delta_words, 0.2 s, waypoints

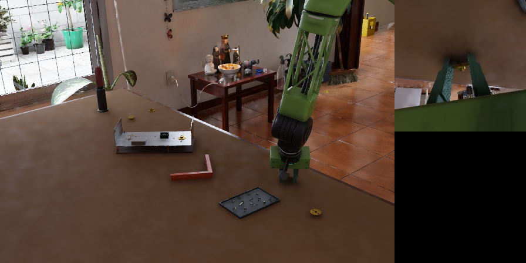R 249 722 1284, 5 91 41, -99 0 12, 29. Base. Camera 725, -2 39 92, 100 4 0

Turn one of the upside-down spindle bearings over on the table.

R down 3 near 6 tipnear 8 tipleft 1 close 1 B500500500
